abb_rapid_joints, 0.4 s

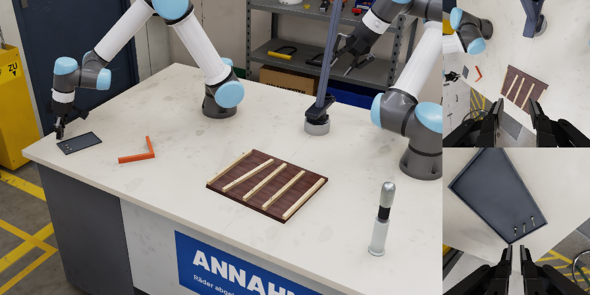R joints -44 28 105 147 93 13, 610 -778 64, 14 -21 -97, 84 55 0, 12. L joints 11 -49 120 86 63 -150, 209 143 386, 13 -48 -87, -23 84 -50, 42. Camera 1658 631 1026, -71 -46 -54, -54 84 -2
T_ROB_R: MoveAbsJ [-43.6,28.2,104.7,147.3,93.2,12.8], vmax, fine, tool0;
T_ROB_R: g_MoveTo 12.4;
T_ROB_L: MoveAbsJ [11.5,-48.9,120.0,85.5,63.5,-150.0], vmax, fine, tool0;
T_ROB_L: g_MoveTo 42.1;

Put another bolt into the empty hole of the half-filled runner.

T_ROB_R: MoveAbsJ [-43.3,28.2,105.5,149.0,93.9,13.2], vmax, fine, tool0;
